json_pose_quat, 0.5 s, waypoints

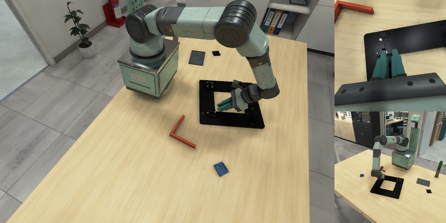R 392 -43 56, -66 -17 -73, -31 95 6, 12. Camera 394 -654 743, -26 55 -79, 91 42 -1
{"arm": {"position": [0.392, -0.043, 0.056], "rotation": [0.366, 0.157, -0.917, 0.027], "gripper": 0.012}}

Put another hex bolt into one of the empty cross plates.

{"arm": {"position": [0.356, 0.096, 0.099], "rotation": [0.154, -0.001, -0.988, -0.022]}}
